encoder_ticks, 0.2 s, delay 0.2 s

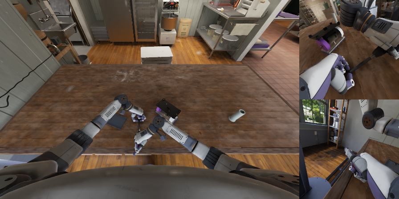R joints 17 16 -54 88 82 -76 -56, 259 63 9, -49 16 -86, -19 94 29, 0, tips 68 94 80, 22 40 74, 5 33 60, -12 30 57, -27 40 69. L joints 30 20 -40 70 75 -81 -56, 459 79 -5, -34 -2 -94, -8 100 1, 3, tips 18 -34 106, 18 -60 107, 6 -43 74, -10 -40 65, -22 -40 57. Torso joints 753. Base. Head 0 52. Camera 125 0 697, 61 0 -79, 0 -100 0
2241,2225,1437,3048,2981,1184,1409,0,68,94,80,22,40,74,5,33,60,-12,30,57,-27,40,69,2392,2271,1591,2847,2903,1123,1408,3,18,-34,106,18,-60,107,6,-43,74,-10,-40,65,-22,-40,57,753,0,0,2048,2047,2641

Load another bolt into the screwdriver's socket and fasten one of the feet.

2233,2233,1436,3068,2978,1186,1419,0,65,96,80,22,41,72,5,35,57,-12,32,55,-28,41,69,2393,2270,1590,2845,2903,1122,1408,5,17,-32,106,17,-62,108,6,-43,74,-10,-41,66,-21,-40,58,753,0,0,2048,2047,2640
